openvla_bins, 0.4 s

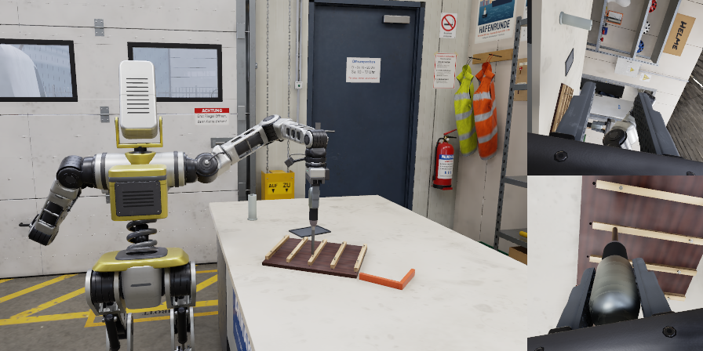R 166 89 1384, 0 98 17, -3 -17 98, 35. L -565 13 1807, 98 -3 20, 0 -98 -17, 40. Base. Camera 1301, 0 -98 -17

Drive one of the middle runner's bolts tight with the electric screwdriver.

129 131 128 128 128 128 58 128 128 128 128 128 128 93 128 128 128
